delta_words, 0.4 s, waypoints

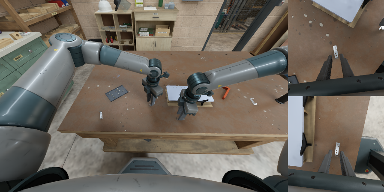R 215 527 283, 0 100 -1, -4 -1 -100, 28. L 43 522 383, -1 100 0, 57 1 -82, 28. Base. Camera 560, 0 77 64, 100 0 0

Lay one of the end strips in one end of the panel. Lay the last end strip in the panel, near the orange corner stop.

R left 2 down 19 near 6 ccw 1 L down 21 near 2 tipaway 0
